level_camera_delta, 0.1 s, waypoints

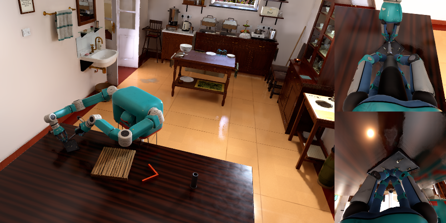R -717 1265 1656, 48 87 -13, 77 -35 54, 0, tips 0 -7 124, 7 0 125, 0 6 124, -6 0 124. L -588 1150 1625, -67 71 19, -35 -54 77, 22, tips 0 20 123, 19 0 122, 0 -16 122, -16 0 122. Base. Camera 2069, 4 49 87, 100 -8 0

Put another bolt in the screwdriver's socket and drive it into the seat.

R500500500500500500501t500514491i479500487m500481488r519500488 L501500499500500500485t499478488i468497478m495529479r531498478 B500500500
